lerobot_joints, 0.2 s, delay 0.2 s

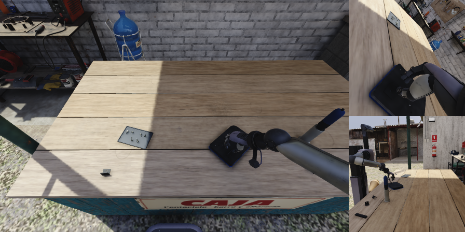R joints 97 86 64 118 -92 -36 -11, 430 -239 67, 0 0 -100, 77 64 0, 20, tips 12 23 104, 19 56 106, 5 55 105, -9 34 55. Torso joints 728. Base. Head 0 50. Camera 127 -2 637, 64 0 -77, 0 -100 0
{"j1.pos": 96.9, "j2.pos": 86.5, "j3.pos": 64.0, "j4.pos": 118.2, "j5.pos": -91.9, "j6.pos": -36.3, "j7.pos": -11.4, "grip.pos": 24, "thumb_x.pos": 12.4, "thumb_y.pos": 23.2, "thumb_z.pos": 104.2, "index_x.pos": 19.5, "index_y.pos": 55.6, "index_z.pos": 105.8, "middle_x.pos": 5.1, "middle_y.pos": 55.3, "middle_z.pos": 105.1, "ring_x.pos": -8.6, "ring_y.pos": 33.8, "ring_z.pos": 55.4, "t1.pos": 728.1, "forward.pos": 0.0, "left.pos": 0.0, "turn_left.pos": 0.0, "pan.pos": 0.0, "tilt.pos": 49.9}

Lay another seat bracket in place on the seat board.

{"j1.pos": 96.5, "j2.pos": 81.3, "j3.pos": 63.7, "j4.pos": 135.1, "j5.pos": -132.2, "j6.pos": -47.1, "j7.pos": 34.0, "grip.pos": 25, "thumb_x.pos": 12.7, "thumb_y.pos": 22.3, "thumb_z.pos": 104.5, "index_x.pos": 19.5, "index_y.pos": 55.7, "index_z.pos": 105.8, "middle_x.pos": 5.1, "middle_y.pos": 55.4, "middle_z.pos": 105.0, "ring_x.pos": -8.6, "ring_y.pos": 33.8, "ring_z.pos": 55.2, "t1.pos": 728.1, "forward.pos": -0.1, "left.pos": 0.0, "turn_left.pos": 0.0, "pan.pos": 0.0, "tilt.pos": 49.9}
